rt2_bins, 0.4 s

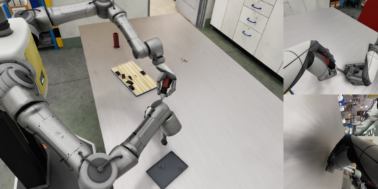R 614 -205 10, 53 52 -67, -70 71 0, 0, tips 18 43 122, 20 55 123, 7 48 70, -11 46 62. L 661 -150 104, -41 -43 -80, -89 36 27, 19, tips 15 -31 134, 26 -66 135, 7 -66 135, -11 -47 60. Base. Camera 327 -848 794, 22 70 -67, 95 -30 0

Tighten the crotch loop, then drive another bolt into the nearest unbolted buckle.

0 128 128 128 128 128 128 254 128 128 128 128 128 128 128 128 128 128 128 128 127 128 126 128 128 128 245 128 128 128 128 128 128 128 128 128 128 128 128 128 128 128
